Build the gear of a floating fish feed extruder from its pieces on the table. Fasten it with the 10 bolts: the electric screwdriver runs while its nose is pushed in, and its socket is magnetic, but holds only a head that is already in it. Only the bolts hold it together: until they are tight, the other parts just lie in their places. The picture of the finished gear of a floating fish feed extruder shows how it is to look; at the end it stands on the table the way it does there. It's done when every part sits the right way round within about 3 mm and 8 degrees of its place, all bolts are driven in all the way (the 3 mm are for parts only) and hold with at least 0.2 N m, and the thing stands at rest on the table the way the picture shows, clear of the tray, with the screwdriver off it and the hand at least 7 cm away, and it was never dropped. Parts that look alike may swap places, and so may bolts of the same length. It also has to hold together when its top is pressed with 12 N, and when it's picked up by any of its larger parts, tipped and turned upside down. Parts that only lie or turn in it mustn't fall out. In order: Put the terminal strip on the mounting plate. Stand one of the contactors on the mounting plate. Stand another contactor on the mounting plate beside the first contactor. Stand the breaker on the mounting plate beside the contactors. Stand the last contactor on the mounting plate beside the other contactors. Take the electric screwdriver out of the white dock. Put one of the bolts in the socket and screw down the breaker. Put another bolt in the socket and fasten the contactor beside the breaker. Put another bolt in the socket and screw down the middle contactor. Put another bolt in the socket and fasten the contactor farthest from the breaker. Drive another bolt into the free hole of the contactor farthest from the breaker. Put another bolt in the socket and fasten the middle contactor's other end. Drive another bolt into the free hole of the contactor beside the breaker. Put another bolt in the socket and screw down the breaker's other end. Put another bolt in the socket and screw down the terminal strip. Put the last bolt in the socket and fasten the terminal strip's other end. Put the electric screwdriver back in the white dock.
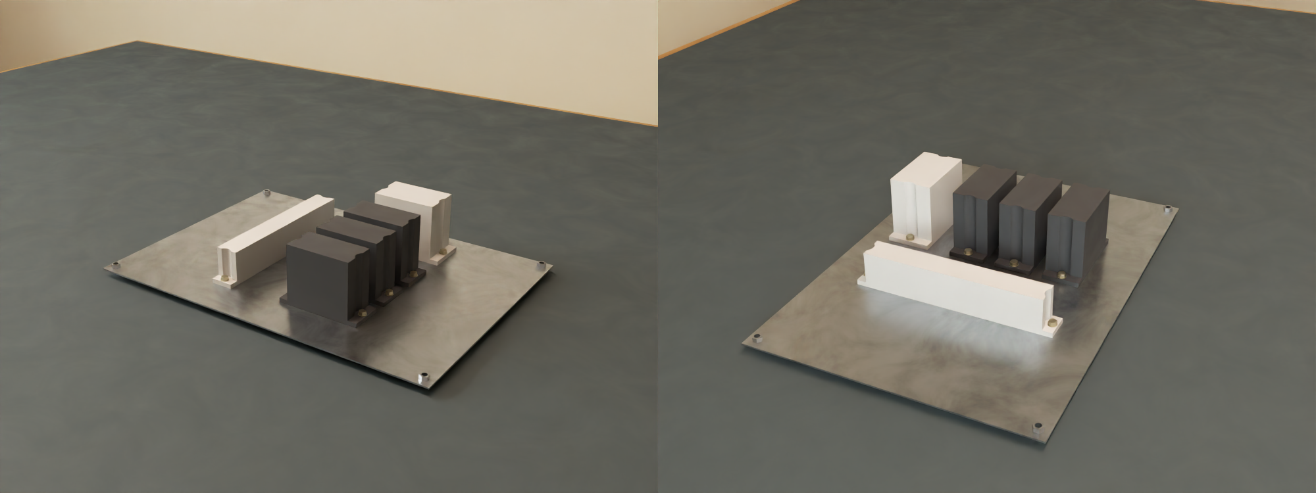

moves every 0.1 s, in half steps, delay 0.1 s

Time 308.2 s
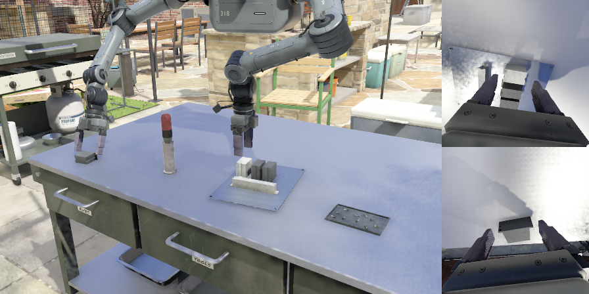C522 R370648619484593467591500458093e398534696 L515631568499600500544500590071e571535528

R504518501
R499512498501500498500
R499504498
hold
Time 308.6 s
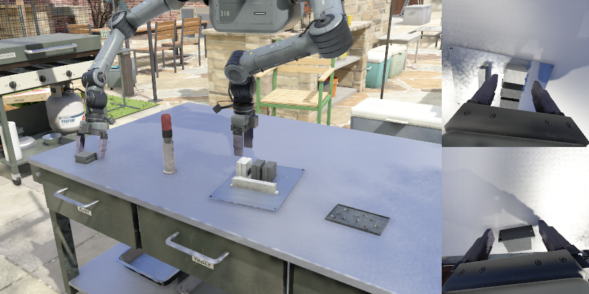C522 R370651619486594469591500458093e399536694 L515631568499600500544500590071e571535528

R500500500500500500463
R500500500
hold
hold
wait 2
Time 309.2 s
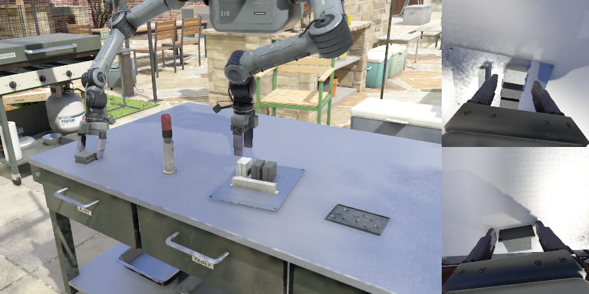C522 R370651619486594469591500458070e399536694 L515631568499600500544500590071e571535528

hold
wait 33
R500496500 L498498501502500501500
R500484500 L492492508508502502500
R502468499 L484482514514504504504
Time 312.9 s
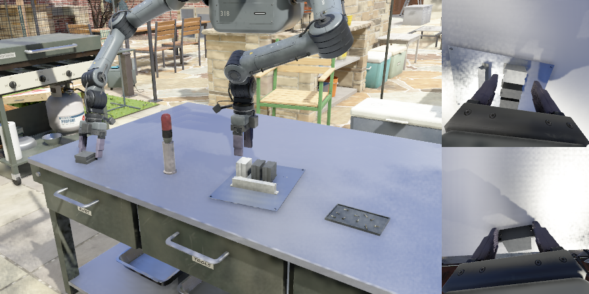C522 R370650619486594469591500458071e398535695 L515630569499600502544499590071e572535528

R507450498 L474472520519508507500
R515442498497496497500 L466464526527512509503
R536446495493490494500 L460460533534514511500
R558456491492486490500 L453454535538514512500
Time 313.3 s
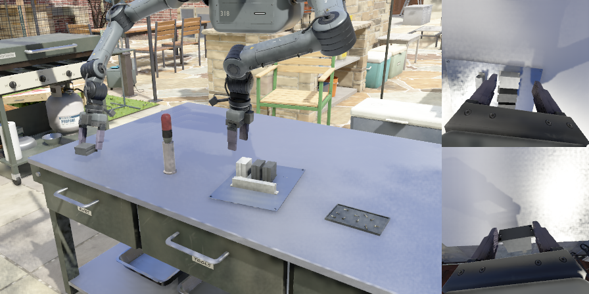C522 R373639619488594467592498460071e396525698 L509623574494598519551487585075e574533527

R578470487489482487500 L452450533538514514500
R589480484485480486500 L451448530537514516500e499492498
R595486484484478483500 L453450531537514516500
R595488484483478485500 L454452531537514518503
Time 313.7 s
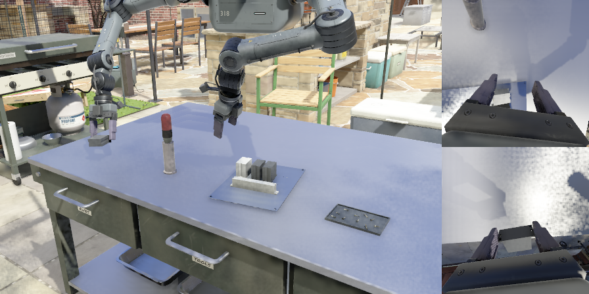C522 R391633616502591458596486474071e395519700 L498612581487587547562470572074e573531527

R595488484483478485500 L459458529531510516500
R597486484483478485500 L469464525526508513500
R595484486481480487500 L477474517518506509500
R594482488481480487500 L485484509511502505500
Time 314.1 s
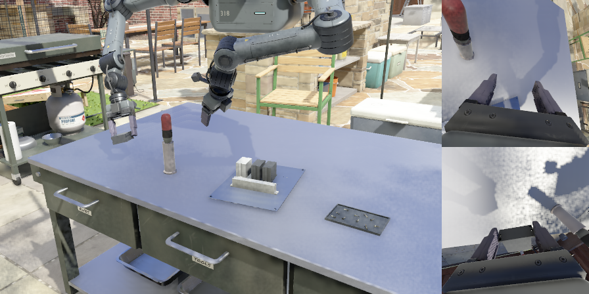C522 R412630612520583449596473493071e396519701 L490604587483573566571463559077e572533528

R594482488481480487500 L493494504505500503500
R595484486481480487500
R593484485479480486500
R591482483479480486500
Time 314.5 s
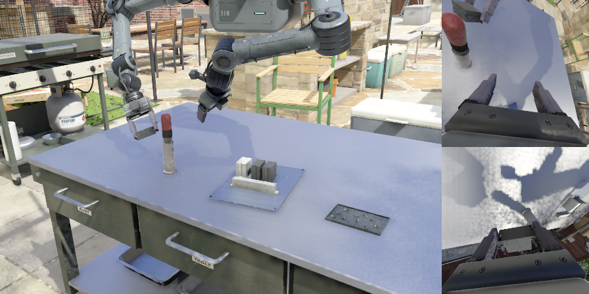C522 R433627609536572441592464513071e398523702 L488602588482570569572462558077e572533528

R591478483478482488500e509532496
R593478483478482488500
R592478487478482488500
R594478490476484488500
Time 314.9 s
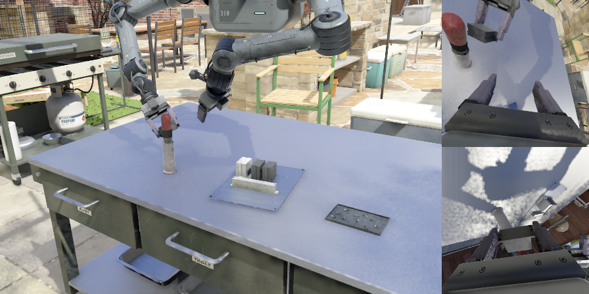C522 R454622605551558437586459532071e400531702 L488602588482570569572462558077e572533528

R596480488476484488500
R595482484476484488500
R587480484478486490500
R571482488482488491500
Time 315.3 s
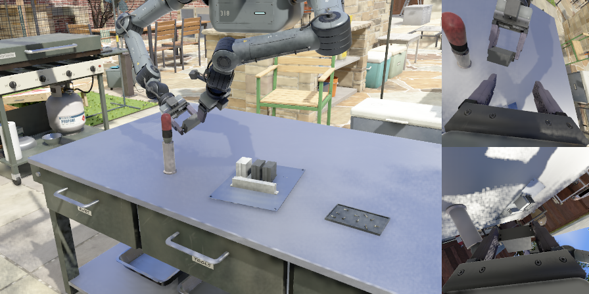C522 R475618602564541435577459550071e406543701 L488602588482570569572462558077e572533528

R552488493487492493500
R530494496491496496500
R513496497
hold
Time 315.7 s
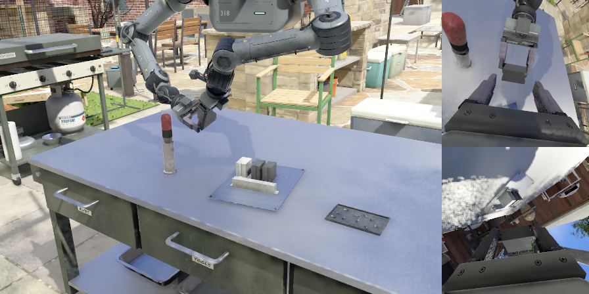C522 R485616600569532435572461557071e409548700 L488602588482570569572462558077e572533528

hold
hold
R500500500
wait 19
L496508509
L493516519
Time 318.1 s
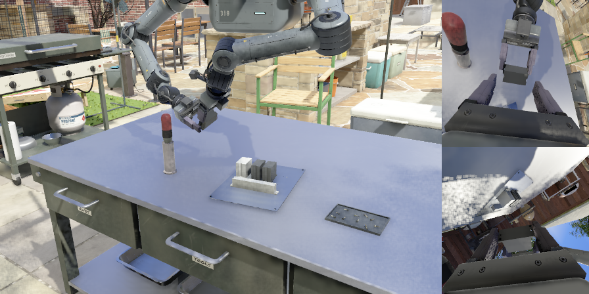C522 R485615600569532435572461557071e409548700 L488603588482570569572462558077e571534528

R499500502 L491522525
L492522523
L493520519
L496516515
